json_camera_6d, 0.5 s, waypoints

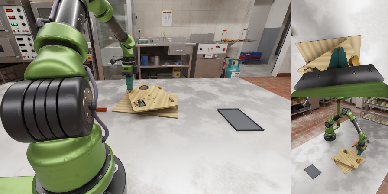R -82 -53 717, 1 91 43, 15 -42 89, 5. Camera 314, -1 -90 -43
{"arm": {"position": [-0.082, -0.053, 0.717], "rotation": [-0.988, -0.055, 0.142, 0.152, -0.422, 0.894], "gripper": 0.005}}

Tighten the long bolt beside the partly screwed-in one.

{"arm": {"position": [-0.082, -0.053, 0.717], "rotation": [-0.984, -0.064, 0.164, 0.176, -0.420, 0.890], "gripper": 0.011}}
